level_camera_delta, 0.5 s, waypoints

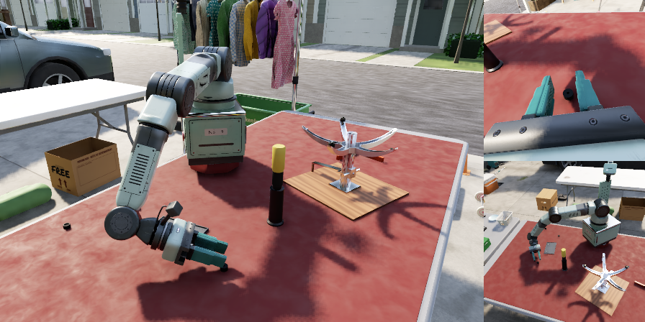R -43 504 637, 94 35 -2, -2 0 -100, 36. Camera 548, 0 40 92, 100 -1 0

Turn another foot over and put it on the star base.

R500509499500500500491
